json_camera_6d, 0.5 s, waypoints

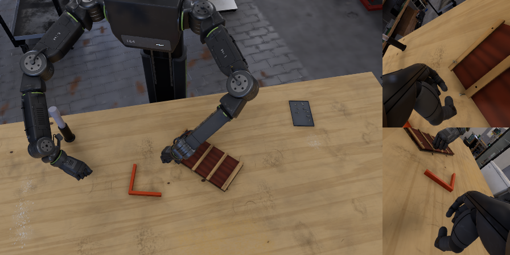R -428 179 1222, -1 55 84, 96 23 -14, 12, tips 14 22 90, 14 56 92, 5 36 62, -8 34 55, -18 33 50. L -74 140 1292, 10 66 75, 82 38 -44, 5, tips 15 -27 90, 15 -52 92, 5 -36 62, -8 -34 55, -17 -33 50. Base. Camera 1200, 1 -55 -84
{"right": {"position": [-0.428, 0.179, 1.222], "rotation": [0.274, -0.805, 0.527, 0.962, 0.235, -0.143], "gripper": 0.012, "thumb": [0.014, 0.022, 0.090], "index": [0.014, 0.056, 0.092], "middle": [0.005, 0.036, 0.062], "ring": [-0.008, 0.034, 0.055], "little": [-0.018, 0.033, 0.050]}, "left": {"position": [-0.074, 0.140, 1.292], "rotation": [0.567, -0.655, 0.499, 0.818, 0.376, -0.435], "gripper": 0.005, "thumb": [0.015, -0.027, 0.090], "index": [0.015, -0.052, 0.092], "middle": [0.005, -0.036, 0.062], "ring": [-0.008, -0.034, 0.055], "little": [-0.017, -0.033, 0.050]}, "base": [0.000, 0.000, 0.000]}

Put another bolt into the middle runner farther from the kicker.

{"right": {"position": [-0.428, 0.179, 1.222], "rotation": [0.274, -0.805, 0.526, 0.962, 0.235, -0.142], "gripper": 0.012, "thumb": [0.014, 0.022, 0.090], "index": [0.015, 0.057, 0.092], "middle": [0.005, 0.036, 0.062], "ring": [-0.008, 0.034, 0.055], "little": [-0.018, 0.033, 0.050]}, "left": {"position": [-0.074, 0.145, 1.299], "rotation": [0.563, -0.801, 0.205, 0.812, 0.490, -0.317], "gripper": 0.005, "thumb": [0.015, -0.027, 0.090], "index": [0.015, -0.052, 0.092], "middle": [0.005, -0.036, 0.062], "ring": [-0.008, -0.034, 0.055], "little": [-0.017, -0.033, 0.050]}, "base": [0.000, 0.000, 0.000]}
